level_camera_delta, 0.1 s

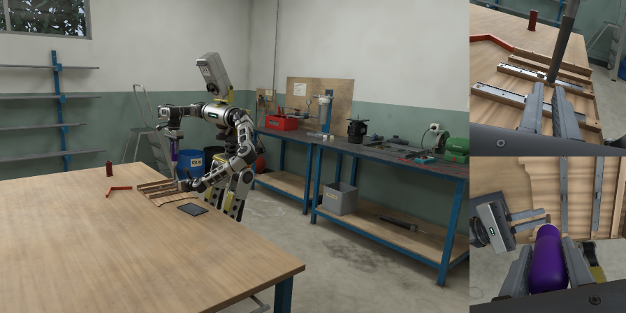R -320 432 1765, -1 100 -1, -71 0 70, 33. L -307 607 1753, -69 17 70, 71 0 70, 12. Base. Camera 708, 1 25 97, 100 -3 0

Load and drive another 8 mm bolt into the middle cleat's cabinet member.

R499500506500500500490 L505499495500500500500 B500500500
